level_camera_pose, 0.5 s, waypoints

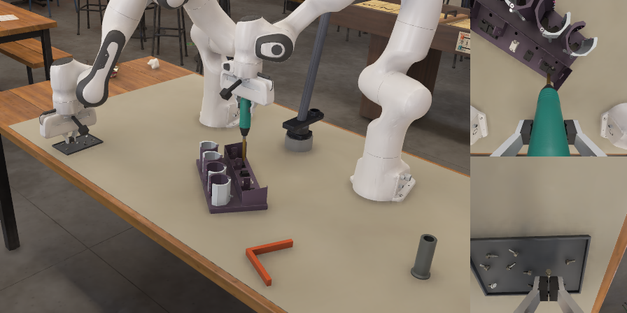R -542 858 1741, -1 100 0, -70 -1 -72, 2. L 60 669 1633, 0 100 0, -72 0 70, 36. Camera 888, 2 46 89, 100 -4 0
R364715685499600500430499428002 L515667658500600500428500570036

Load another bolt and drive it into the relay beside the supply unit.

R365712685501600498430499428000 L515668658500600500428500570026
